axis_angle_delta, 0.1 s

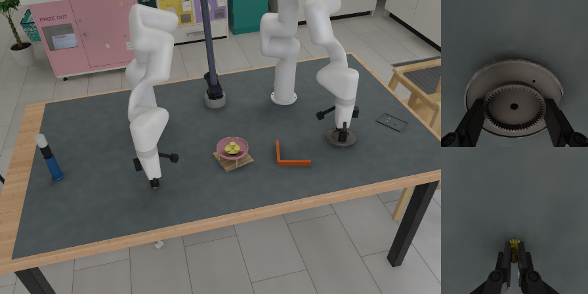R 486 -341 33, 0 0 -100, 99 13 0, 9. L 415 457 31, 8 1 -100, -94 34 -7, 75. Camera 1552 -257 1082, -74 13 -66, 22 97 -6

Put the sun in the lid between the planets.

right position: 0.0 0.1 1.1; rotation: 0.39 -0.77 0.51 0.1; gripper: 0.5
left position: 0.0 0.0 0.0; gripper: 6.6
